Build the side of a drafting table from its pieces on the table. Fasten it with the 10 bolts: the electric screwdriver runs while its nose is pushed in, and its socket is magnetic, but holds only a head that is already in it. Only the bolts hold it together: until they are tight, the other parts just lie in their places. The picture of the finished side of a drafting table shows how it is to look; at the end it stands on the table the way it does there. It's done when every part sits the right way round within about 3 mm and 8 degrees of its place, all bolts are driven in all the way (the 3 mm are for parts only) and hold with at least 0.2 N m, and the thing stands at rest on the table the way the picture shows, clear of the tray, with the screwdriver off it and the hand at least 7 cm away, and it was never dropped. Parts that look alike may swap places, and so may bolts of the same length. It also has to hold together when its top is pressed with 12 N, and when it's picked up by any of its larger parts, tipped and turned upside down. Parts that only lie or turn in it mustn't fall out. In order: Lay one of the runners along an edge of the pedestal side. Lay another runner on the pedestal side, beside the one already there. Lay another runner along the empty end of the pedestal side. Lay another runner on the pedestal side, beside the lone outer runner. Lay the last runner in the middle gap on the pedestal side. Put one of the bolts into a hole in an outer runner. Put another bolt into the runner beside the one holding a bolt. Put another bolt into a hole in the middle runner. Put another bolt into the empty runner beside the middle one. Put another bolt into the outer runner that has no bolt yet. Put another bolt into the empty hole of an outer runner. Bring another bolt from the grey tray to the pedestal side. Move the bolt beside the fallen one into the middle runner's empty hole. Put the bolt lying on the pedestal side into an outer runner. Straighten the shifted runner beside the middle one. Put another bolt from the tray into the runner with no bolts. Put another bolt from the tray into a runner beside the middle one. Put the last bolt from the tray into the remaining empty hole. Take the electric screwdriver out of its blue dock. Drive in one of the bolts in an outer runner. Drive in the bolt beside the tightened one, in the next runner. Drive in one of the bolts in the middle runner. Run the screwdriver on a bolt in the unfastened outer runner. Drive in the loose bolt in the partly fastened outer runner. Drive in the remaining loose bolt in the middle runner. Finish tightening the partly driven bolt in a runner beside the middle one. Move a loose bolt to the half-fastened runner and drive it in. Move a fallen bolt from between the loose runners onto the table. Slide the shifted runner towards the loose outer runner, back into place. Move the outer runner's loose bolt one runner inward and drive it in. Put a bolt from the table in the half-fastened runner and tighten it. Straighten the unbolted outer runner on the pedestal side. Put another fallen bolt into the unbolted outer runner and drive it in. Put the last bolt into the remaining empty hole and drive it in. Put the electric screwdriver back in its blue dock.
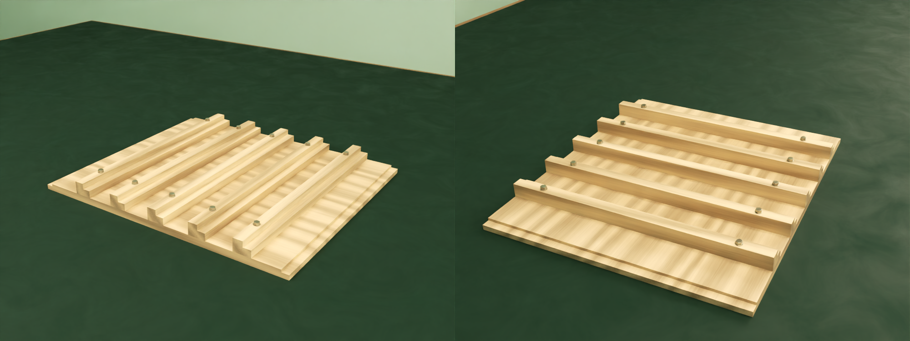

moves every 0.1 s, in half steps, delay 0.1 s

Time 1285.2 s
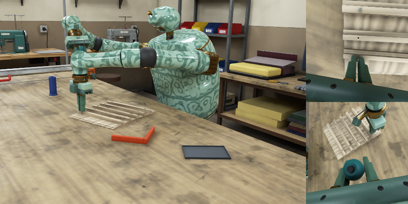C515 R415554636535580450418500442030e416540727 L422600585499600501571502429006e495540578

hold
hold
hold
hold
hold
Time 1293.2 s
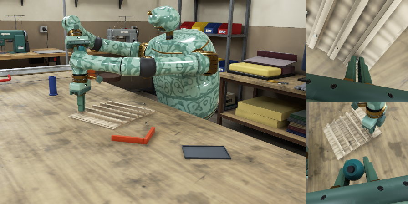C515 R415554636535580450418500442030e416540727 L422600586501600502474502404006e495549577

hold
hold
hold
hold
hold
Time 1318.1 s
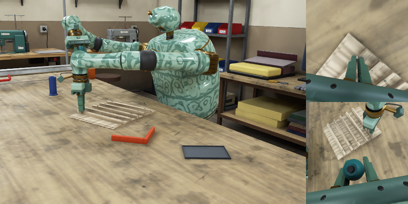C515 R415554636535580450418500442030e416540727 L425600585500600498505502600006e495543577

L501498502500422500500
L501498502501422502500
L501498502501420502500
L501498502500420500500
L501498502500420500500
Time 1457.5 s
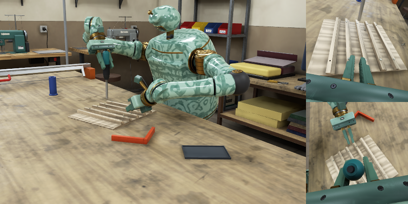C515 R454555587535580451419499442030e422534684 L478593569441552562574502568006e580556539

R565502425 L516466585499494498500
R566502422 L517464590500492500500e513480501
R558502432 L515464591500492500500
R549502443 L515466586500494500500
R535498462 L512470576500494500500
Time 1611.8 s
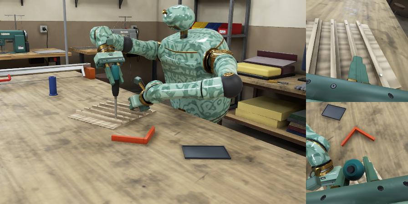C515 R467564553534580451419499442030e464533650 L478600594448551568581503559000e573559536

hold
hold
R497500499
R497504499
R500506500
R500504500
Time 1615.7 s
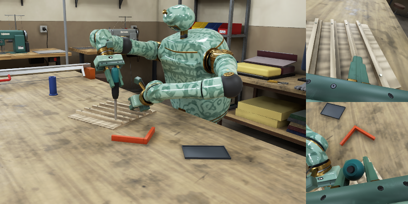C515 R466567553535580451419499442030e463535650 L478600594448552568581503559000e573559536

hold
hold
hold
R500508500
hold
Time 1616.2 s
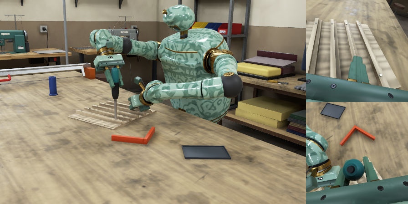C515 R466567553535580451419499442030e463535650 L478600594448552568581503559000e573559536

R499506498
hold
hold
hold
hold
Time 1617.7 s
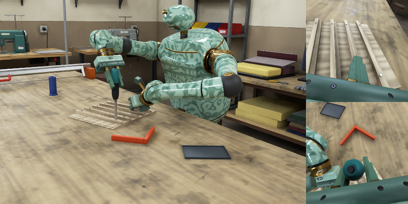C515 R466568553535580451419499442030e463535650 L478600594448552568581503559000e573559536

hold
hold
R499506498
hold
hold
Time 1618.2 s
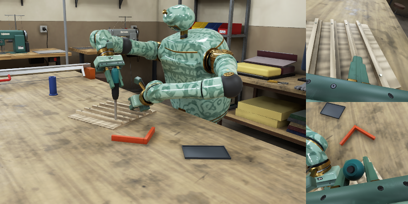C515 R466568553535580451419499442030e463535650 L478600594448552568581503559000e573559536

R500508500
hold
R499506498
hold
hold
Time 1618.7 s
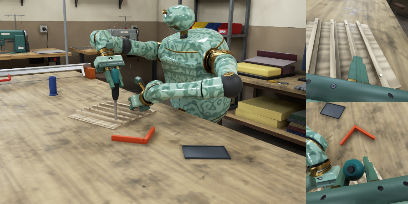C515 R466568553535580451419499442030e463535650 L478600594448552568581503559000e573559536

hold
R499506498
hold
hold
hold
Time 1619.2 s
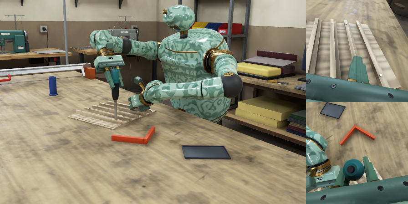C515 R466568553535580451419499442030e463535650 L478600594448552568581503559000e573559536

hold
hold
hold
R499506498
R499508498
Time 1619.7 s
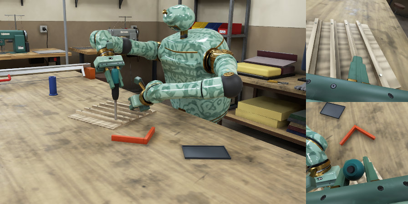C515 R466568553535580451419499442030e463535650 L478600594448552568581503559000e573559536

hold
hold
hold
hold
hold
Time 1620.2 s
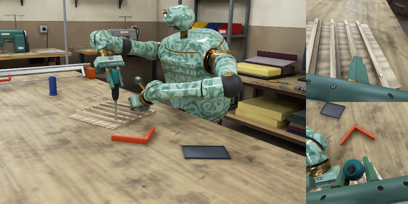C515 R466568553535580451419499442030e463535650 L478600594448552568581503559000e573559536

hold
hold
hold
hold
R499508498
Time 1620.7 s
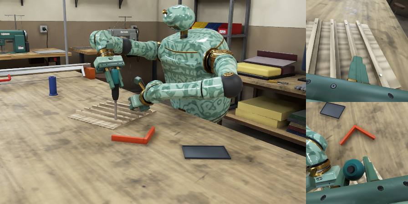C515 R466568553535580451419499442030e463536650 L478600594448552568581503559000e573559536

hold
hold
hold
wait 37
R499502498
R499498498
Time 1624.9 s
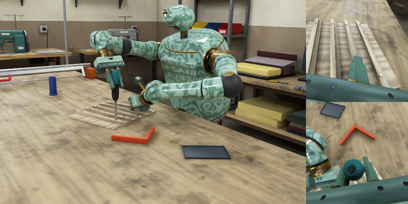C515 R466569553535580451419499442030e463536650 L478600594448552568581503559000e573559536

R499490498
R500482500
R498466501
R499458503 L501512502
R497458507 L501510502
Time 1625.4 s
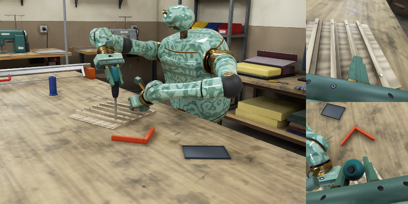C515 R466565552534580451419499442030e464533649 L478600594448552568581503559000e573559536

R492458513 L500506500
R479466533 L501494502
R470480556 L501480502
R460492577e414492584 L501460502e502474496
R454498589 L503444501503500501500
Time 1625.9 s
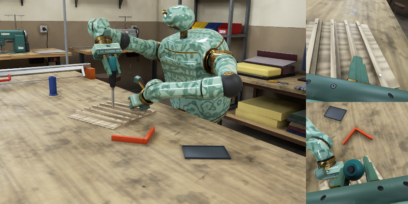C515 R462556559534580451419499442030e458528656 L478599594449553568581502559000e573557536

R452500590 L503436501510500508500
R452500590 L500430500519500514500
R452502590 L500440500520500515500
R452502590 L500454500520500515500
R454502589 L500474500514502510500
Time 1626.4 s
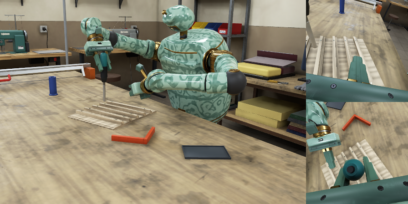C515 R450556582534580450418499442030e441529680 L478583594445541572580502560000e577555535

R457500587
R465500569
R476500547
R488500525
R497500509500500500500
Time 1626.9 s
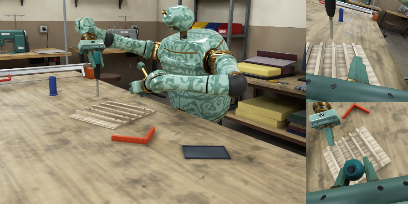C515 R440556601534580451419499442030e435530697 L478580594444535575581502559000e578558536

hold
hold
hold
hold
hold
hold
hold
hold
hold
hold
hold
hold
hold
hold
hold
hold
hold
hold
hold
hold
hold
hold
hold
R501496502
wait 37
R501498502 L499500503
R501506502 L494508506497500499500
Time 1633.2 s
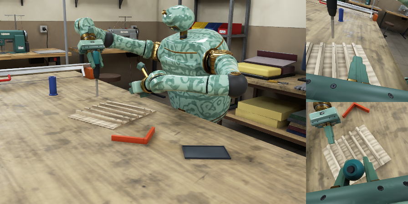C515 R439557602534580451419499442030e435531698 L478580594444535575581502559000e578558536

R501516502 L486520512494500494500
R501524502 L476534521489500491500e460484501
R501526502 L466546528483500490500
R501520502 L463550527482498488500
R503514501 L466550525482498488500
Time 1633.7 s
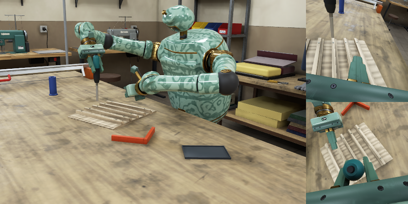C515 R439562602534580451419499442030e434533699 L471588598447545572581502559000e569556536

R503508501 L478544517487500492500
R501502502 L489538509
R501498502 L497532502
L500522500497498499500
L501514502
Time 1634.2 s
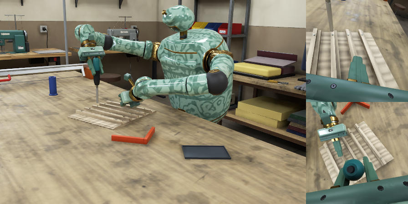C515 R439564601534580451419499442030e434535699 L467599601449552568581502559000e560556538

L501510502
L503510501
L502512499
L501514502
hold
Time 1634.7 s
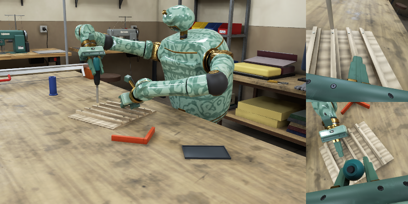C515 R439564602534580451419499442030e434535699 L467600601448552568580503559000e560557538

L503516501
hold
R500498500
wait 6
R500500500
R500504500
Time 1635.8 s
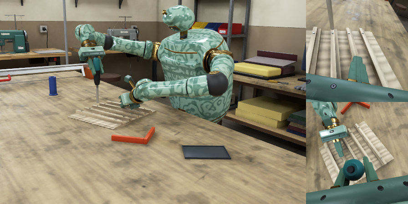C515 R439564602534580451419499442030e434535699 L467600601448552568580503560000e560558538

R497506499
R497506499
R499506498
R500506500
R500504500
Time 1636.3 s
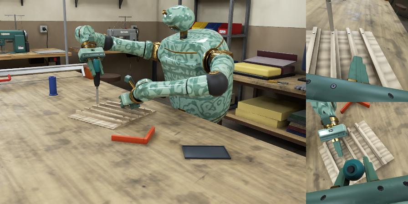C515 R439566602534580451419499442030e433536699 L467600601448552568580503560000e560558538

hold
hold
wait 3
R500502500
R500504500
R499506498
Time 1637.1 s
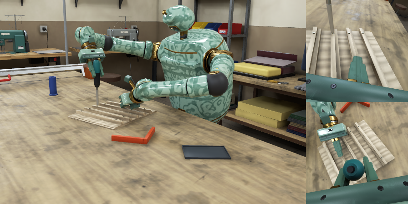C515 R439567602534580451419499442030e433536699 L467600601448552568580503560000e560558538

R499506498
R500506500
R500504500
R500506500
hold
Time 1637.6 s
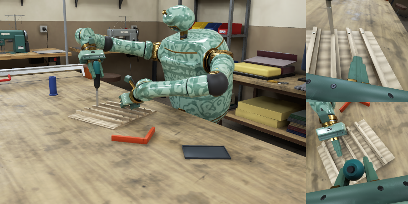C515 R439568601534580450419499442030e433537700 L467600601448552568580503560000e560558538

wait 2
R500506500
hold
R499508498
hold
R499506498
hold
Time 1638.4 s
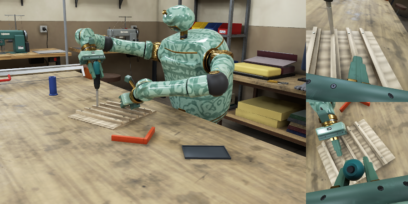C515 R439568602535580451419499441030e433537700 L467600601448552568580503560000e560558538

R499506498
R500508500
hold
hold
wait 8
Re498526494
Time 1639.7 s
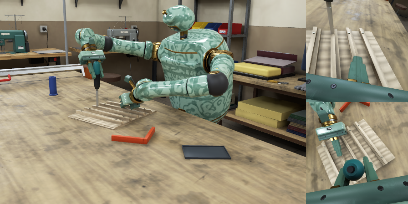C515 R439568602534580450419499442030e433537700 L467600601448552568580503560000e560558538

hold
R499502498
R499494498
R499482498
R501470502
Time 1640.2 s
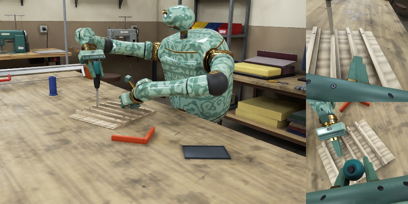C515 R439568602534580451419499442030e433540699 L467600601448552568580503559000e560558538

R507464510
R515474522
R527484540
R539494558
R544498569
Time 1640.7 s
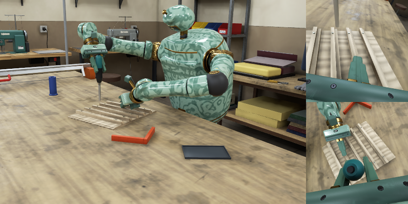C515 R443562606534580450418499442030e433537703 L467600601448552568580503559000e560558538

R545500571
R539502558
R530504545
R517508525
R506510508
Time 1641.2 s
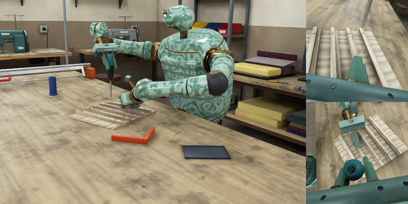C515 R453562622534580450418499442030e432539719 L467600601448552568580503560000e560558538

R500510500
R497508499
hold
hold
R500500500
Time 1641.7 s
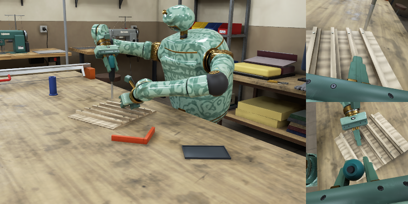C515 R454564623534580451419499442030e432540720 L467600601448552568580503560000e560558538

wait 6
R499500498
R499504498
R499506498
R499508498
R497508499
R497506499
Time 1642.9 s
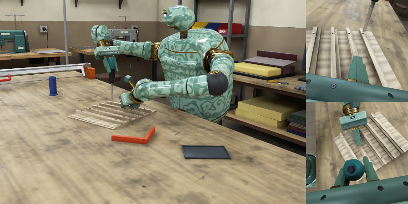C515 R454566623534580450419499442030e432541720 L467600601448552568580503560000e560558538

hold
hold
R500500500
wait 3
R500502500
R499504498
R499506498
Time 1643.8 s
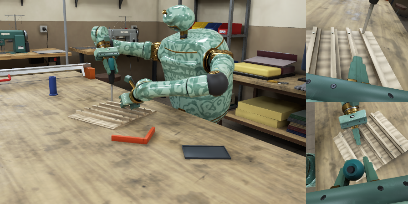C515 R453567623534580451419499442030e432542720 L467600601448552568580503560000e560558538

R500506500
R500506500
R500506500
hold
R500504500
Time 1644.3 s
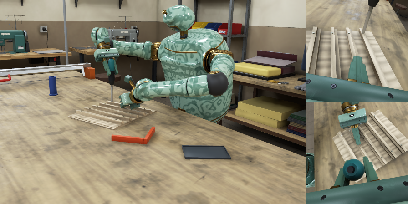C515 R453568623534580450419499442030e432542720 L467600601448552568580503560000e560558538

hold
hold
hold
R499506498
hold
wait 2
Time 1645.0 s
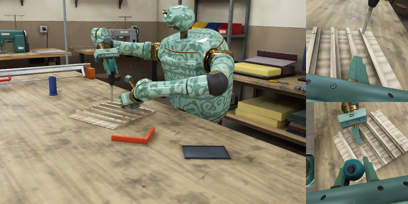C515 R453568623535580451419499441030e432543720 L467600601448552568580503560000e560558538

hold
hold
hold
R500506500
hold
hold
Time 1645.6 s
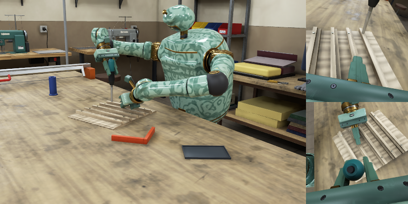C515 R453568623534580450419499442030e432543721 L467600601448552568580503560000e560558538

hold
hold
R499506498
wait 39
R500504500
R500500500
R500492500
R500484500
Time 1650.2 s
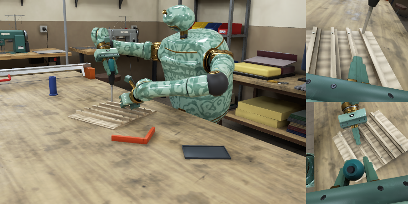C515 R453568623534580450419499442030e432543721 L467600601448552568580503560000e560558538

R500472500
R500464500 L501514502
R499462498 L501512502
R499454498 L501508502
R500450500 L503500501
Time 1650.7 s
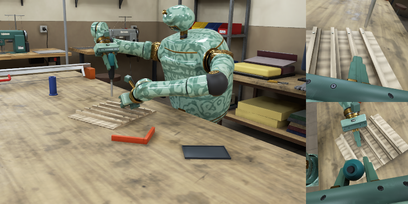C515 R453560623534580451419499442030e432539719 L467600601448552568580503560000e560557538

R500458500 L503488501
R501470502 L500472500
L500454500
L501448502
L500456500
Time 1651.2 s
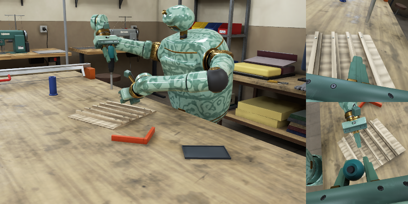C515 R453553623534580451419499442030e433535718 L467594601449553567580502559000e560554538

L500472500
R500498500 L501486502
hold
hold
hold
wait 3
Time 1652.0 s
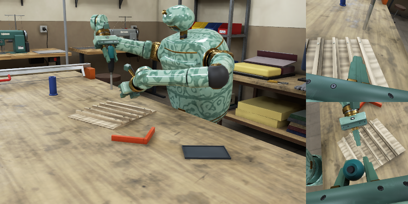C515 R453553622534580451419499442030e433535718 L467589601449553567580502559000e560550538

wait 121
R499496506500502500500 L505494497
R492496510501504502500 L510490493500500500514
R483494521503508501500 L520480487500500500511
R469492533503514501500 L530472480500500500524
R456488546504522502500 L540460470
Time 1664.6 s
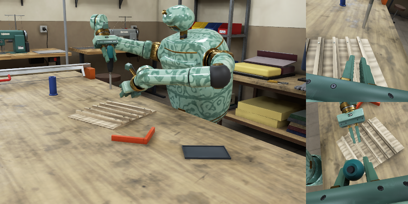C515 R451552624533580450417500444030e433535720 L469587600449553567580502559011e563550537

R444486557507528503500 L550450464500502500514
R437486564507530503500 L556444458
R431486570507532503500 L556444455
R430484571507534503500 L553446460
R427484571504536502500 L547452466e552482501
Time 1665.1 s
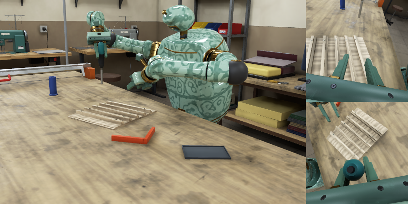C515 R436550639519583448406500466030e436534734 L481574589449553567581502559039e578546535

R429484570502536503500 L534464475
R430486571501534502500 L522476485500500500504
R430484571501534502500 L512488492
R429482570499534503500 L505494497500500500497
R429482570497536502500
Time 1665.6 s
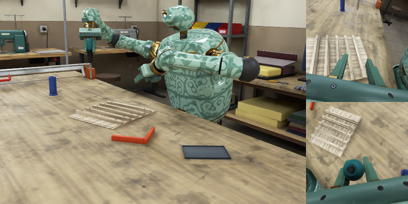C515 R417546658501584446400499497030e441535747 L489566583449553567580503559043e587543535

R428482572496536501500
R430482571494534502500
R432482567494532502500e518500527
R441484559495528503500
R452486551497524502500
